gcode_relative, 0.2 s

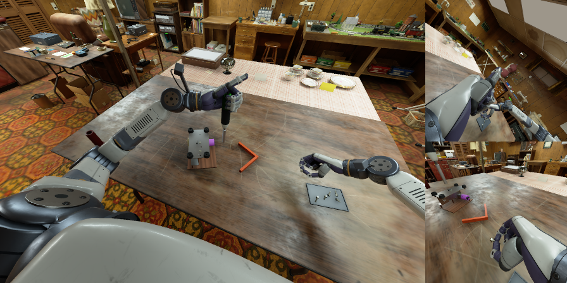R 539 -200 103, -35 51 -79, 82 57 0, 0, tips 18 41 105, 19 54 108, 6 45 63, -10 43 57, -22 42 51. L 496 75 392, -26 -96 -3, -96 27 -4, 0, tips 65 -95 79, 22 -35 63, 5 -32 65, -11 -31 65, -28 -42 73. Base. Head 22 49. Camera 123 29 649, 60 24 -76, 37 -93 0

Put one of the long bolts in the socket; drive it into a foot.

T1 G91 G1 X0.4 Y23.3 Z13.0 A6.1 B4.2 C-1.8 S0.0
T2 G91 G1 X8.2 Y-26.3 Z7.1
